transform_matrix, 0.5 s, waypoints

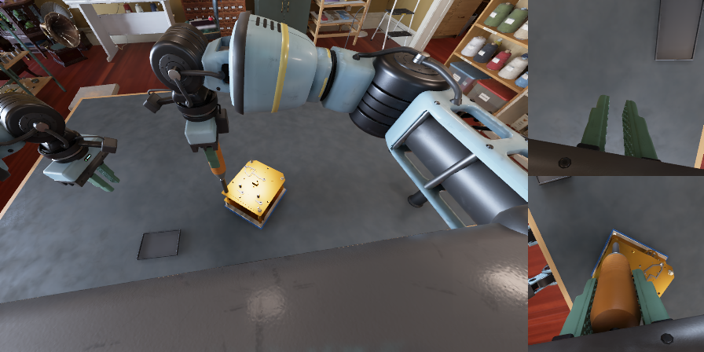R 468 58 256, 0 0 -100, 100 -3 0, 37. L 489 347 173, 0 0 -100, -96 27 0, 17. Camera 161 -11 589, 57 -9 -82, -15 -99 0
right matrix: 0.031 1.000 -0.001 0.468 1.000 -0.031 -0.001 0.058 -0.001 -0.001 -1.000 0.256; gripper: 0.037
left matrix: -0.271 -0.963 0.001 0.489 -0.963 0.271 -0.001 0.347 0.001 -0.001 -1.000 0.173; gripper: 0.017

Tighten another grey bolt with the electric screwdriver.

right matrix: 0.031 0.999 -0.003 0.468 1.000 -0.031 0.000 0.058 0.000 -0.003 -1.000 0.252; gripper: 0.027
left matrix: -0.271 -0.963 0.001 0.489 -0.963 0.271 -0.002 0.347 0.001 -0.001 -1.000 0.172
